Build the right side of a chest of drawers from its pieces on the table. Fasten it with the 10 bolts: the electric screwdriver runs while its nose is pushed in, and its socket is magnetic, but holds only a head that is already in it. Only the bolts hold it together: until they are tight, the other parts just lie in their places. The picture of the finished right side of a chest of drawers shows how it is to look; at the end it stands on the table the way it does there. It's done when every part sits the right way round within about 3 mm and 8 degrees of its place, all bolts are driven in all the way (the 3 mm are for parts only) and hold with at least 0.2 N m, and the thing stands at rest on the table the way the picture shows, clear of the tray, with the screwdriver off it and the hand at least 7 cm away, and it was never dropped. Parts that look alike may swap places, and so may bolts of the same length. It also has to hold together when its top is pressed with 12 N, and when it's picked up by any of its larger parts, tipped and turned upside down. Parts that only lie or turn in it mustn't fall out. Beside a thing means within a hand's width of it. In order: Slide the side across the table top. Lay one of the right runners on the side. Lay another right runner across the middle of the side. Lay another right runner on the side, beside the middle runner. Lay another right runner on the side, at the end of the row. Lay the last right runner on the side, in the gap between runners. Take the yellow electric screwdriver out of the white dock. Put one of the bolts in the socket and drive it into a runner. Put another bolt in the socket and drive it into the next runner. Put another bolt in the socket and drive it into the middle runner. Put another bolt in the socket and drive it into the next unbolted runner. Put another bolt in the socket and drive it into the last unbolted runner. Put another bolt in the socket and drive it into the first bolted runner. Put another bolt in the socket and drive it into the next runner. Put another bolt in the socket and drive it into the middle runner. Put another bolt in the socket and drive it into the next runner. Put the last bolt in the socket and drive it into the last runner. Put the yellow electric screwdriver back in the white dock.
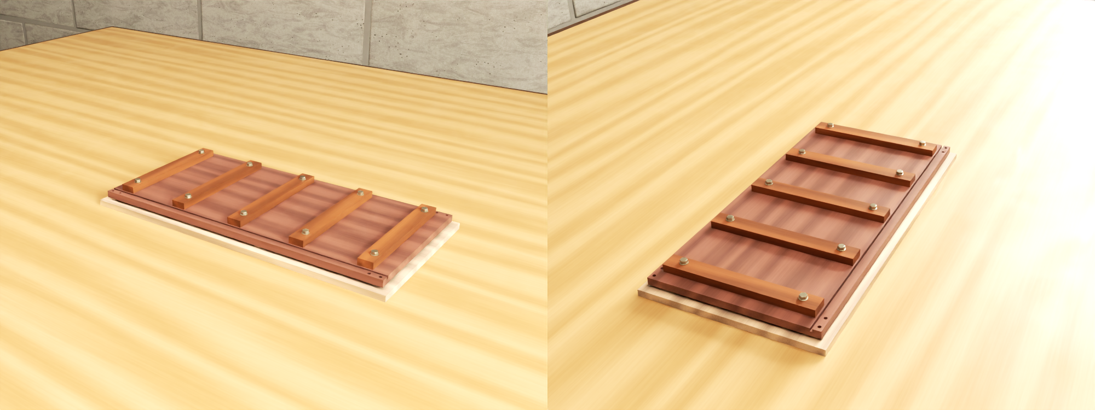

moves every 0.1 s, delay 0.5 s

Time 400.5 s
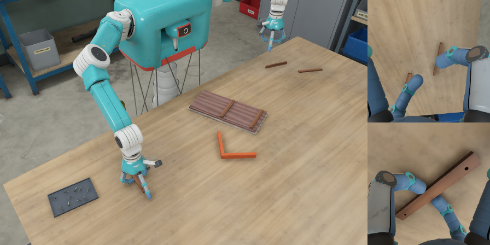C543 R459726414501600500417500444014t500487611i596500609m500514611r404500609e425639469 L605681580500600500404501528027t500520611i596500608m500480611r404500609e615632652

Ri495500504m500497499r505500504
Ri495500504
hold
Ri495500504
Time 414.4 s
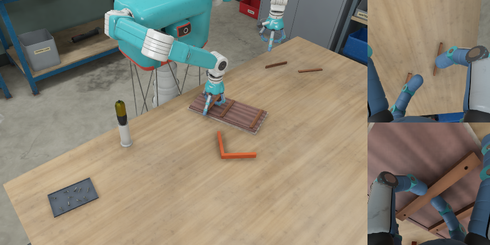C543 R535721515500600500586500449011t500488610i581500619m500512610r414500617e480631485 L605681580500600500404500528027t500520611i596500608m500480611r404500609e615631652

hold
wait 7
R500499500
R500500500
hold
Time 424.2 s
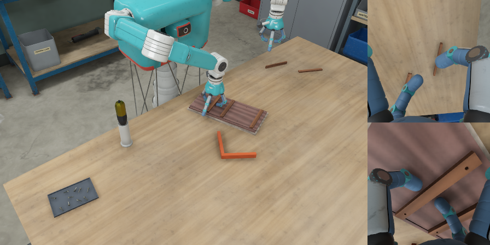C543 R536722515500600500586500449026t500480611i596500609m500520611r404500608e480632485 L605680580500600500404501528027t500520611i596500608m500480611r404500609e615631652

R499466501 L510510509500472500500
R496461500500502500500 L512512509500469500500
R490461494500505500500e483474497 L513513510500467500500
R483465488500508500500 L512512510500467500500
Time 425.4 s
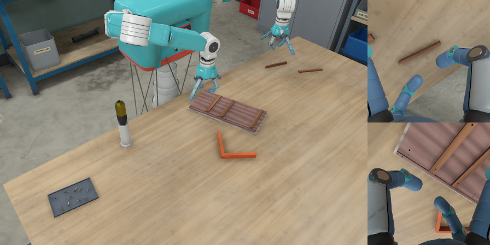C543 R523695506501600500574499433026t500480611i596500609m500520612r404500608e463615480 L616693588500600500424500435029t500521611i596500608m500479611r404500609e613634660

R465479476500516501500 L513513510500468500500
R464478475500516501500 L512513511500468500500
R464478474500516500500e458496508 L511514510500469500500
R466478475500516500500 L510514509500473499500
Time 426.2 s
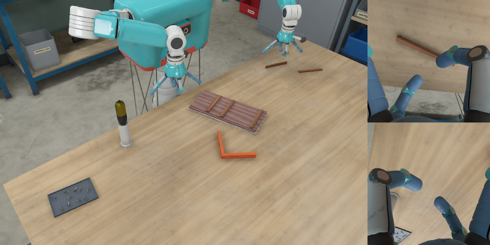C543 R493678484500600500534500406026t500480611i596500609m500520612r404500608e425608478 L627706596500600500512500401029t500521611i596500608m500479611r404500609e612635665

R495496497 L500502501
L500500500500500500500
R500498500
hold
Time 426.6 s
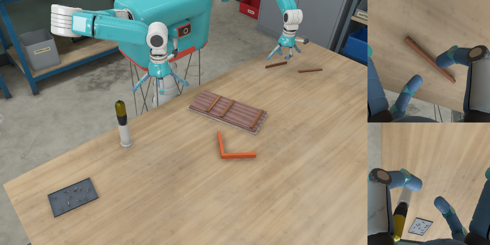C543 R480671474500600500515500401026t500480611i596500609m500520612r404500608e409608482 L631712598500600500538500408029t500521611i596500608m500479611r404500609e612637666

hold
hold
hold
hold
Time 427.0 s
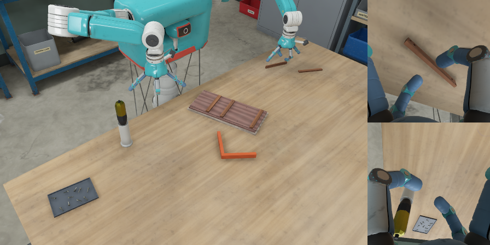C543 R478670473501600501512500401026t500480611i596500609m500520612r404500608e407609482 L631714598500600500539500408029t500521611i596500608m500479611r404500609e612638665

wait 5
L499498501
hold
L497500500
L494504499500501500500
L489509499500502500500
L485513499499503500500
L487515499499503500500
L492515499500502500500
L497512498
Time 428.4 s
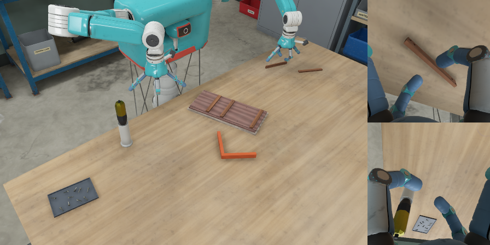C543 R478670473501600500512500401026t500480611i596500609m500520612r404500608e407609482 L630714599500600500539500408029t500521611i596500608m500479611r404500609e612638665

L500508497
L502504496
L502500496
L501497496
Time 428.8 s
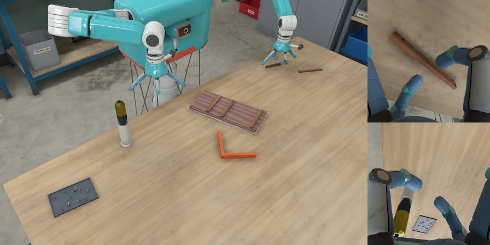C543 R478670473501600500512500401026t500480611i596500609m500520612r404500608e407609482 L625720598500600499535499406029t500521611i596500608m500479611r404500609e612640665

L501496496
L501495497
L501493498
L502488499
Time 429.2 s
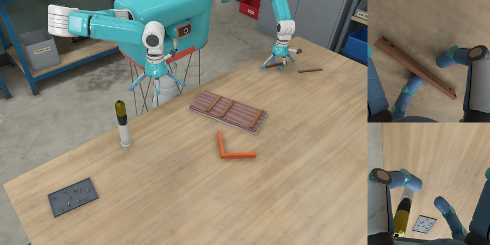C543 R478670473501600500512500401026t500480611i596500609m500520612r404500608e407609482 L625724596500600500535500406029t500521611i596500608m500479611r404500609e613643663

L506483500
L510482500
L512485499
L509489499
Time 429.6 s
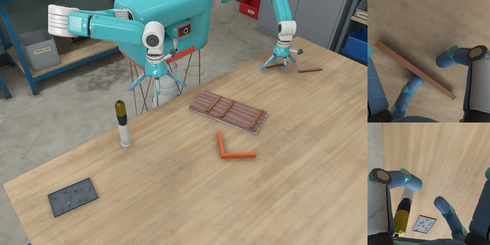C543 R478670473501600500512500401026t500480611i596500609m500520612r404500608e407609482 L626723595500600500535500406029t500521611i596500608m500479611r404500609e614644662

L504494499e500495498
hold
hold
hold
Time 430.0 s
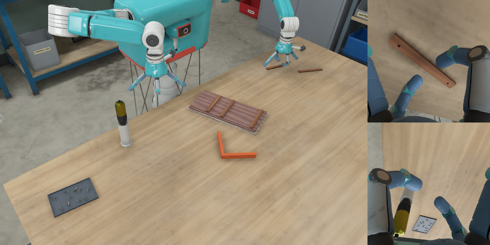C543 R478670473501600500512500401026t500480611i596500609m500520612r404500608e407609482 L628718594500600500534500406029t500521611i596500608m500479611r404500609e613642662

hold
hold
hold
hold
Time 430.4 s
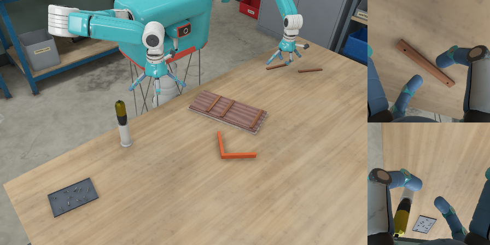C543 R478670473501600500512500401026t500480611i596500609m500520612r404500608e407609482 L631716594500600500534500406029t500521611i596500608m500479611r404500609e614640661

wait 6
L497500502t500498499m500502499
L492503503t500496498i498500501m500505497r502500502
L488507505t500494497i496500504m500509496r505500504
L486511507t500500501i501500499m500499501r500500499
L488512506500499500500r498500498
L493510503t500503502i502500498
L498506501
L500502500
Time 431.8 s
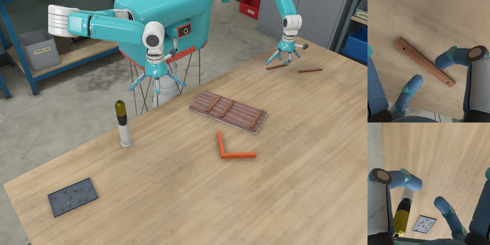C543 R478670473501600500512500401026t500480611i596500609m500520612r404500608e407609482 L629717594500600500535500406025t500519610i596500609m500481610r404500609e613640662

hold
hold
hold
hold
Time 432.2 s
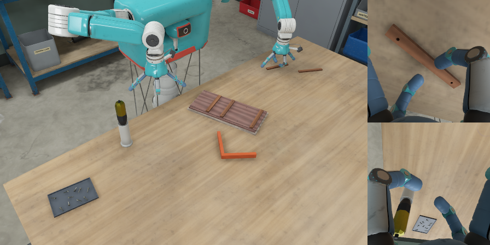C543 R478670473501600500512500401026t500480611i596500609m500520612r404500608e407609482 L625721596500600500535500406024t500519611i596500609m500481610r405500609e613641663

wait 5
L499499501
L499500501
L500502500
L500504500
L500504500
L500503500
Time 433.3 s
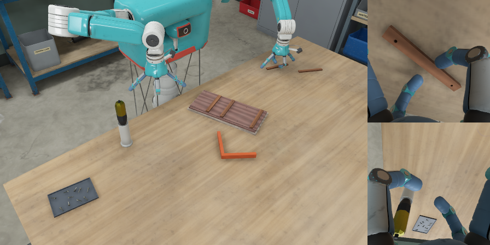C543 R478670473501600500512500401026t500480611i596500609m500520612r404500608e407609482 L625723596500600500535500406026t500519611i596500608m500480611r404500608e613642663

L500501500
L500500500
L499501501
L500499500
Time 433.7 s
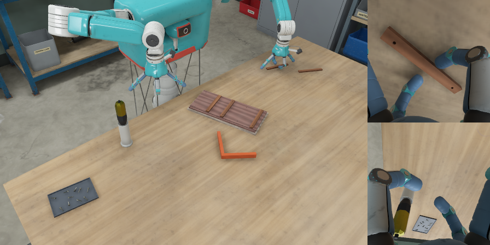C543 R478670473501600500512500401026t500480611i596500609m500520612r404500608e407609482 L625724596500600500535500406026t500519611i596500608m500480611r404500608e613643663

Lm500500501
hold
L499498501t500501501
hold
Lm500500501
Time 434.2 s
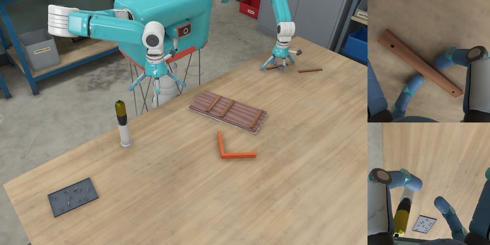C543 R478670473501600500512500401026t500480611i596500609m500520612r404500608e407609482 L625726596500600500535500406026t500519611i596500608m500480611r404500608e613643662

L500499500
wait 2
L499501501
Lt500495500m500505500
hold
Lm500505500
Lt500496500m500505500
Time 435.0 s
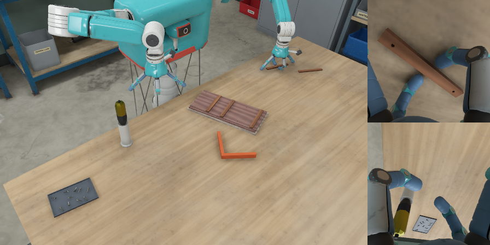C543 R478670473501600500512500401026t500480611i596500609m500520612r404500608e407609482 L625725596500600500535500406026t500520611i596500608m500480611r404500608e613643662

Lt500496500m500505500
hold
Lt500499499i499500501m500502499r501500501
Lt500499498i496500504m500504497r505500504
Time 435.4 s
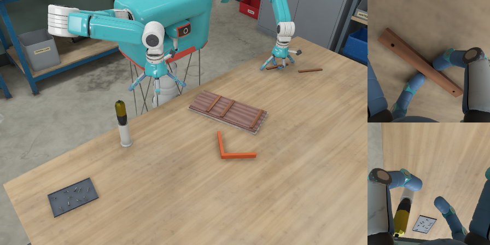C543 R478670473501600500512500401026t500480611i596500609m500520612r404500608e407609482 L625725596500600500535500406019t500516611i596500608m500484611r404500608e613643662

Li495500504
Lt500497499i495500504m500504498r505500504
Li495500504r505500504
Li495500504
Lt500498499i495500504r505500504
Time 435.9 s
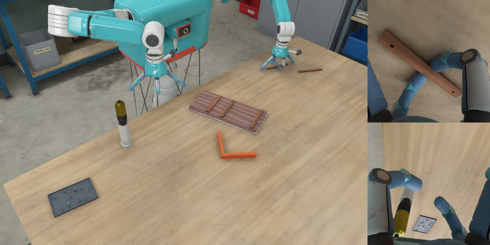C543 R478670473501600500512500401026t500480611i596500609m500520612r404500608e407609482 L625725596500600500535500406012t500513611i596500608m500487611r404500608e613643662

Li495500504r505500504
hold
hold
Li495500504r505500504
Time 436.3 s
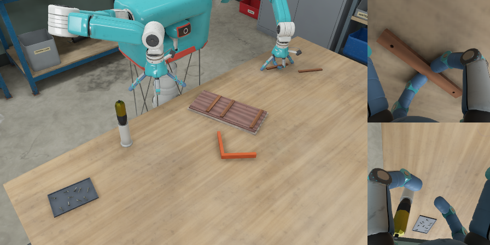C543 R478670473501600500512500401026t500480611i596500609m500520612r404500608e407609482 L625726596500600500535500406011t500512610i593500611m500488610r407500611e613643662

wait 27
L500499500
L499496500
L499488499500501500500r505500504
L498480498500502500500r505500504
L492475495500505500500r504500503
L484474490500510500500r501500501
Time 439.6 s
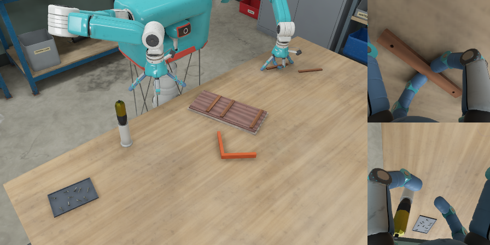C543 R478670473501600500512500401026t500480611i596500609m500520612r404500608e407609482 L625726596500600500535500406011t500512610i592500612m500488610r407500612e613643662

L476478483500516500500
L469484478500521500500
L465488475500524500500
L463489474500526500500
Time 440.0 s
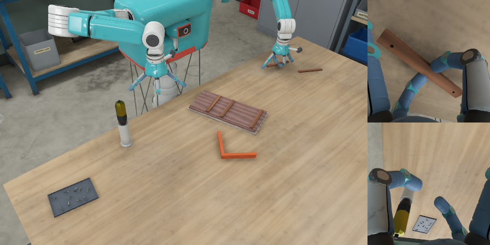C543 R478670473501600500512500401026t500480611i596500609m500520612r404500608e407609482 L624720596500600500533500406011t500512610i588500615m500488610r412500615e613642663

L462489472500526500500
L461489471500526500500e506505464
L461490471500526501500
L461491471500526501500
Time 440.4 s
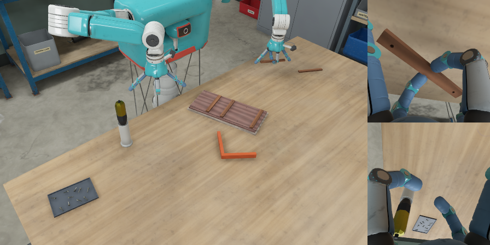C543 R478670473501600500512500401026t500480611i596500609m500520612r404500608e407609482 L613712588500600500508500400011t500512610i588500616m500488610r412500616e614640659

L460490472499526500500
L460489473500526500500
L461490473500526500500
L461493472500526500500
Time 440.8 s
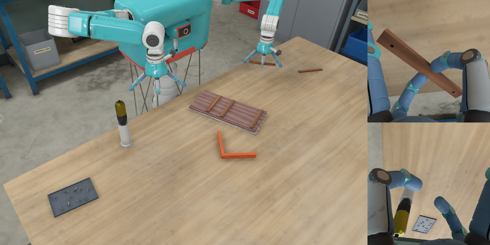C543 R478671473500600501512500401026t500480611i596500609m500520612r404500608e407609482 L597709575500600500470500405011t500512610i588500616m500488610r412500616e617643646

L460497473500526500500
L459500472499526500500
L461502472499526500500
L462503473500526500500e479503458
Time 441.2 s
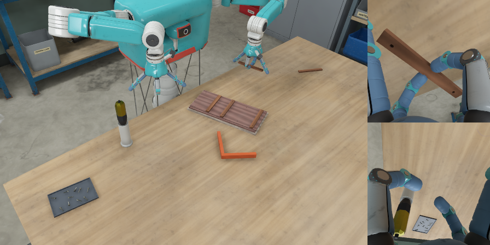C543 R478670473501600500512500401026t500480611i596500609m500520612r404500608e407609483 L580705563500600500436500423011t500512610i588500616m500488610r412500616e617646628

L461504473500526501500
L461504472499526501500
L461505472499526500500
L462504472500526500500
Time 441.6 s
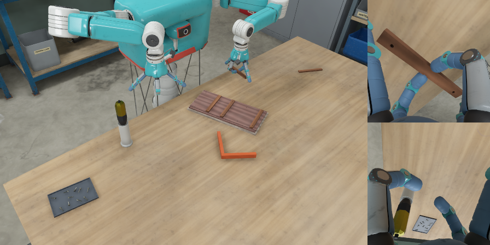C543 R478670473501600500512500401026t500480611i596500609m500520612r404500608e407609483 L565704553500600500414500450011t500512610i588500616m500488610r412500616e612648608

L462504473500526500500
L463505474499526500500
L465506476499524500500
L467507477499522500500
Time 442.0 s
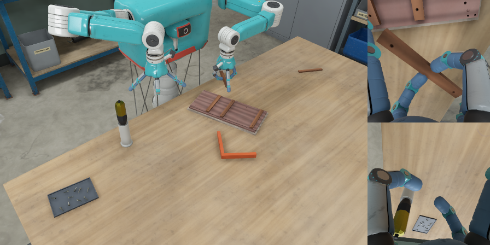C543 R478670473501600500512500401026t500480611i596500609m500520612r404500608e407609482 L546707539499600500400499491011t500512610i588500616m500488610r412500616e602650590

L474509482499517500500
L482510489500512500500
L491508495500506500500
L496505498
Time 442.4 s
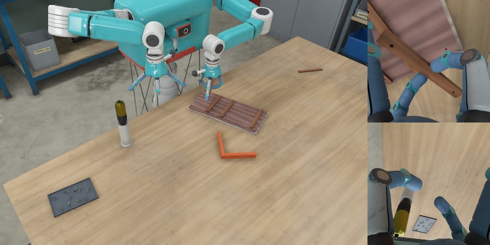C543 R478670473500600500512500401026t500480611i596500609m500520612r404500608e407609482 L530710528500600500404500530011t500512610i588500616m500488610r412500616e587652576

L499502500
hold
Lm500503499
hold
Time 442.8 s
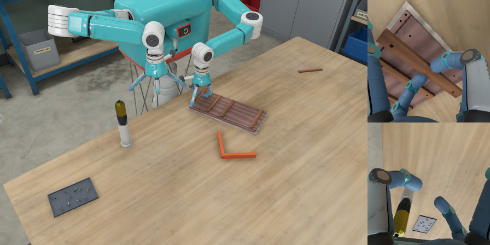C543 R478670473501600500512500401026t500480611i596500609m500520612r404500608e407609482 L521714521500600500413500549011t500512610i588500616m500488610r412500616e576654568

hold
Lt500497498m500504498
L499498501500501500500
hold
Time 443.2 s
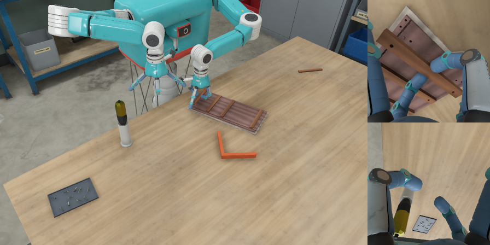C543 R478670473501600500512500401026t500480611i596500609m500520612r404500608e407609482 L520716520500600500414500551011t500512610i588500616m500488610r412500616e574655568

hold
Lt500498499
hold
hold
hold
